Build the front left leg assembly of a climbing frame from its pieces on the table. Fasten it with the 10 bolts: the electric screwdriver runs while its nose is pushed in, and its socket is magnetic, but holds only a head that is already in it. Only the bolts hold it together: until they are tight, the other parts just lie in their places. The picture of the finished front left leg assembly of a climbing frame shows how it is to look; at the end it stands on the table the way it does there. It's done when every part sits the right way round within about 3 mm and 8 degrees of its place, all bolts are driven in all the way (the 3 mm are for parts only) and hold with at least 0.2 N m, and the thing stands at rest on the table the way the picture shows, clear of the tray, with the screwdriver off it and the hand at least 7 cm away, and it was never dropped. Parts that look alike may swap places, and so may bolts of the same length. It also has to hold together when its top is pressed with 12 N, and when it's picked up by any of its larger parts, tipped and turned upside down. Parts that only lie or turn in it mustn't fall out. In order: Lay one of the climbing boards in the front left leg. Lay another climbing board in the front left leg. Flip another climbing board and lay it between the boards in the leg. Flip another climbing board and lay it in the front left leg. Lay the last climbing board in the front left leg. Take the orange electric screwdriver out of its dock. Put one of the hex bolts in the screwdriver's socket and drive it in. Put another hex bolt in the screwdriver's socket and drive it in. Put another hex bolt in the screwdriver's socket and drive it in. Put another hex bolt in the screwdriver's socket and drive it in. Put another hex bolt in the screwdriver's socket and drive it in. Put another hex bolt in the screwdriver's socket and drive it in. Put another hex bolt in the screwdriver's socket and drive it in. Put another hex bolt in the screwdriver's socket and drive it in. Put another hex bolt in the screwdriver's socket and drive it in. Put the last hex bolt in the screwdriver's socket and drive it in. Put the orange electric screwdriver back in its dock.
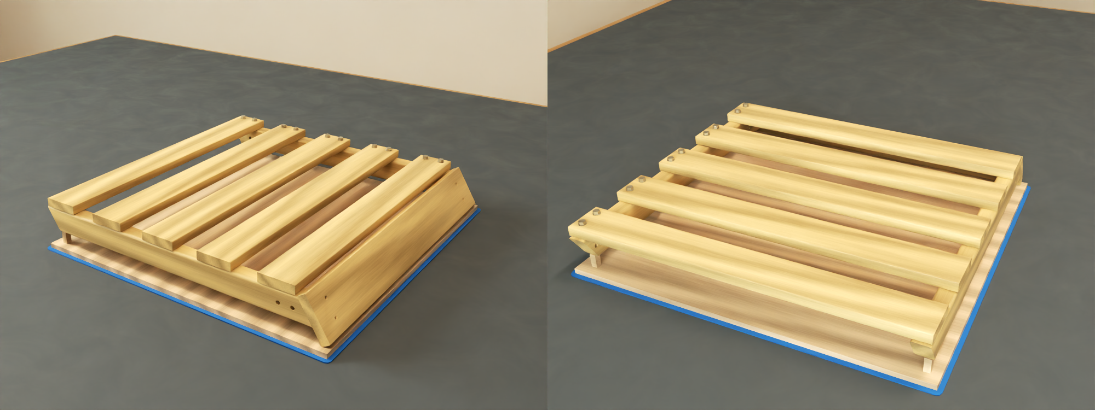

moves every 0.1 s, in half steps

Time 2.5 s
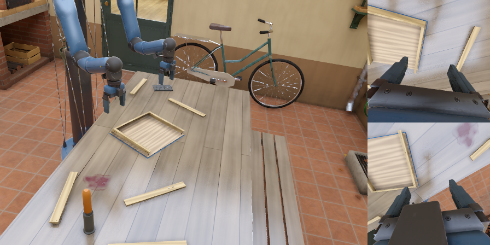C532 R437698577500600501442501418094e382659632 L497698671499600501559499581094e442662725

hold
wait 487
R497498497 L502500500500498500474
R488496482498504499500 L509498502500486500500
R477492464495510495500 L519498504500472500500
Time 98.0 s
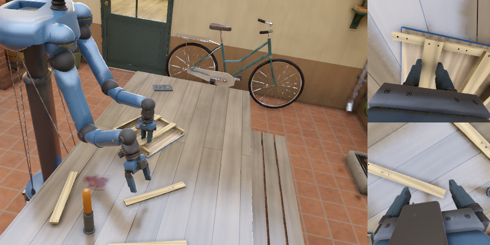C532 R483742492531591474449493414094e408722554 L477755595499600500422500562034e416704646

L500500500502500500500
hold
L500500500
hold
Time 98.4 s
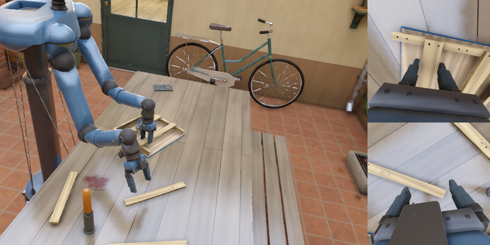C532 R483742492531591474449493414094e408722554 L478756595499600500422499562044e416704646

hold
hold
hold
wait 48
L500490500
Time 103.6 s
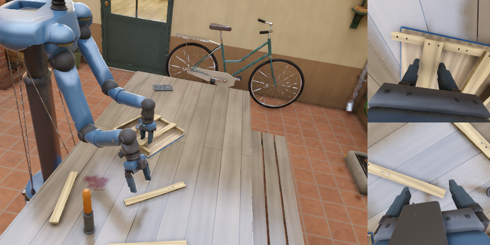C532 R483742492531591474449493414094e408722554 L477756595499600501422499562044e416704646

L500474500
L500456500
L500442500
L500440500
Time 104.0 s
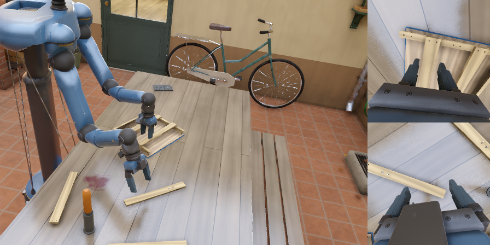C532 R483742492531591474449493414094e408722554 L478745595500600500422500562044e417703645

L498454500
L498472500
L500488500
hold
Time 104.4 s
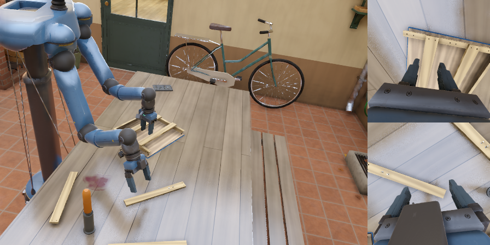C532 R483742492531591474449493414094e408722554 L477740595500600501422499562044e418701644

hold
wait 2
B498498503
B495493510
B492487519
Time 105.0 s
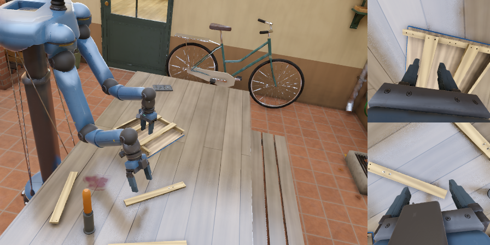C532 R485742493532591475451493413094e408722553 L477740596499600500420499560044e417701644

B488481526
B485476533
B482472540
B480468546
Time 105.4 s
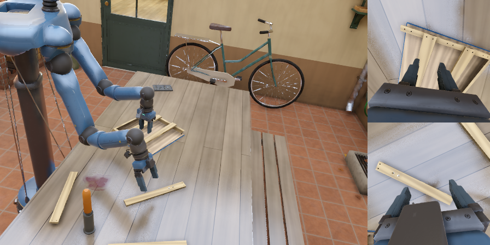C532 R493742496534591479461493408094e411722549 L475740598499600500414499551044e411701640

B478465549
B477462553
B476461555
B476461554
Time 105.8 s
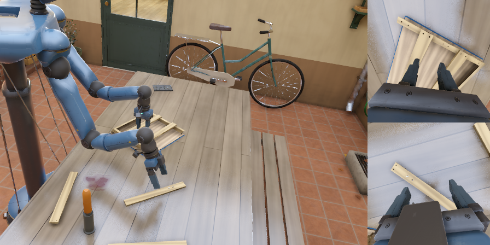C532 R505742503537591485476493403094e415722542 L470740600499600500407499537044e401701632

B477462553
B478464552
B479467548
B481470543
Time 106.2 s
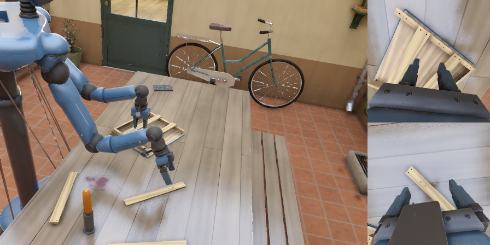C532 R516742512539591490491493401094e421722536 L466740602499600500402499522044e392701622

B484474537
B486479530
B489484523
B493490515
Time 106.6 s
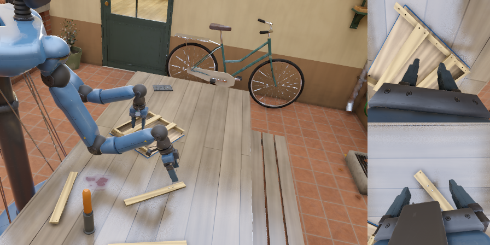C532 R521742517540591494500493400094e425722533 L464740603499600500401499514044e388701616

hold
hold
hold
hold
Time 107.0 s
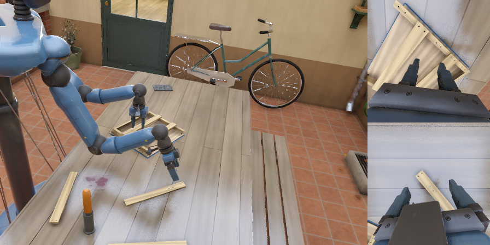C532 R521742518540591494501493400094e425722533 L464740604499600500401499513044e388701615

hold
hold
hold
hold
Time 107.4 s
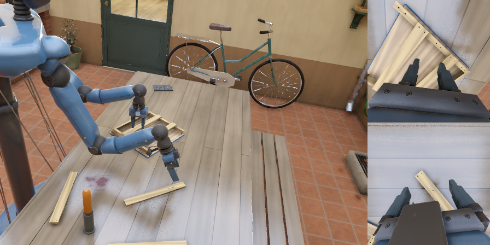C532 R521742517540591494500493400094e425722533 L464740603499600500401499513044e388701615

hold
hold
hold
hold
hold
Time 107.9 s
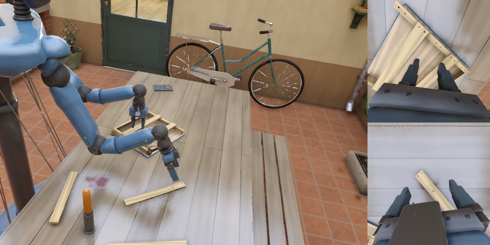C532 R521742517540591494500493400094e425722533 L464740603499600500401499513044e388701615

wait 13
R500500500500500500474
R501502485499500502500
R504506466497500505500
R508510440496498509500
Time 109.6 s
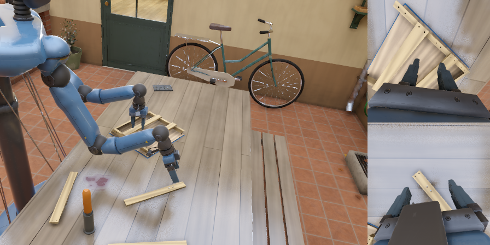C532 R521743514538592493501492400084e426721532 L464740604499600500401499513044e388701615

R509516416497498513500
R504518403497498515500
R496516398495498515500
R491514399497496515500
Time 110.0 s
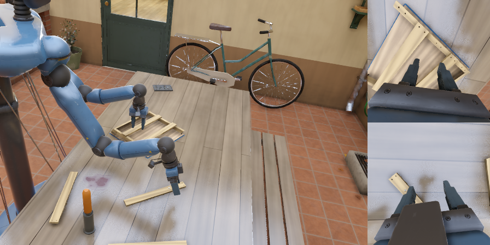C532 R522747494528596491504490401068e433715523 L464740603499600500401499513044e388701615

R487512400499496515500
R481510402499498513500
R475508403499498513500
R467506405501496514500
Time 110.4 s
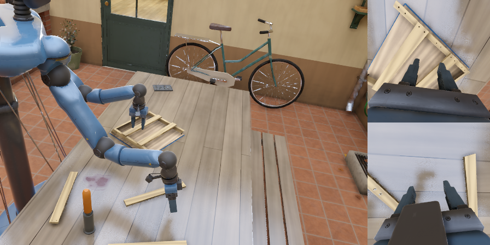C532 R518750472518598492507490401068e437709512 L464740603499600500401499513044e388701615

R463504406503496514500
R458504409503496514500
R454502412503496514500
R451500413505496511500
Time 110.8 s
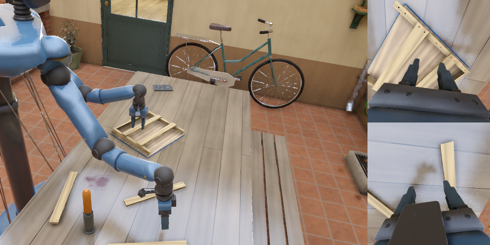C532 R511751454509599495511494401068e439701500 L464740603499600500401499513044e388701615

R448498418507496511500
R448502430506498509500
R456510445504498507500
R471520466501498506500
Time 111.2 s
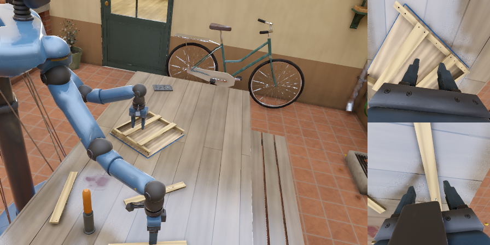C532 R499752436501600500514500401068e438694490 L464740603499600500401499513044e388701615

R486526485
R495520495500500500500
hold
hold
